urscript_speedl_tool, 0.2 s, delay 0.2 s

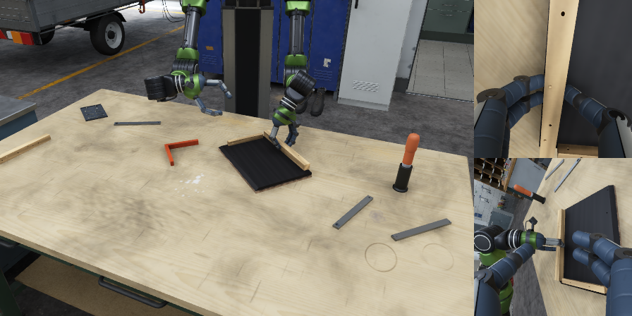R -50 538 1208, 85 43 -30, -52 75 -40, 47, tips 0 -32 146, 12 31 146, -12 31 147. L 169 718 1244, 3 100 -2, -90 2 -43, 17, tips 0 18 145, 12 -16 146, -12 -16 146. Base. Camera 764, 0 53 85, 100 0 0

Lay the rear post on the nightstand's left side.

speedl(in_tool([0.000, 0.000, 0.000, 0.00, 0.00, 0.00]), a=5) # right
rq_move(160) # right
set_thumb([0.000, 0.000, 0.000]) # right
set_index([0.000, 0.000, 0.000]) # right
set_middle([0.000, 0.000, 0.000]) # right
speedl(in_tool([-0.003, 0.001, 0.014, 0.00, 0.00, 0.00]), a=5) # left
rq_move(250) # left
set_thumb([0.000, 0.000, 0.000]) # left
set_index([0.000, 0.000, 0.000]) # left
set_middle([0.000, 0.000, 0.000]) # left
set_base([0.000, 0.000, 0.00])
